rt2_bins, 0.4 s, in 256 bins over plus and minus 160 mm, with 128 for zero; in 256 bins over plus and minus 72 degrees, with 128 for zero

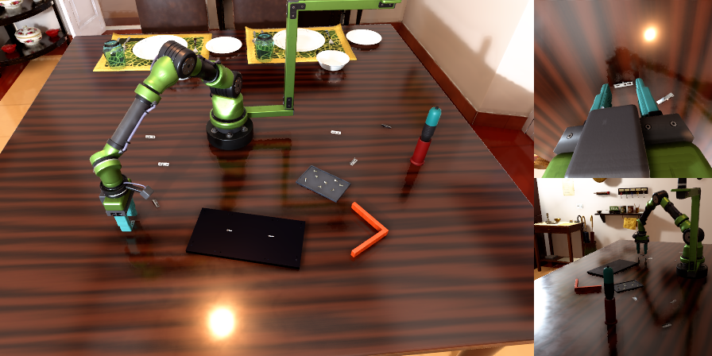R 397 -294 27, 0 0 -100, -100 9 0, 46. Camera 1111 41 865, -71 6 -70, 9 100 0

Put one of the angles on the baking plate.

0 128 128 121 128 128 128 131
